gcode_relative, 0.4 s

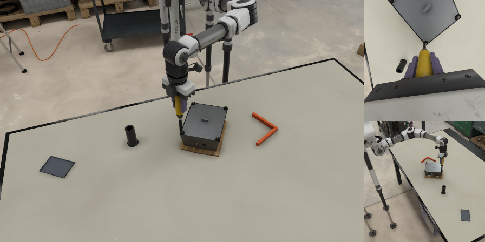R 771 -329 228, 0 1 -100, 86 51 0, 30. Base. Camera 1526 -526 954, -67 18 -72, 30 95 -4

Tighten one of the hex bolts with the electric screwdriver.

G91 G1 X0.0 Y0.0 Z0.0 A0.0 B0.0 C0.0 S20.2
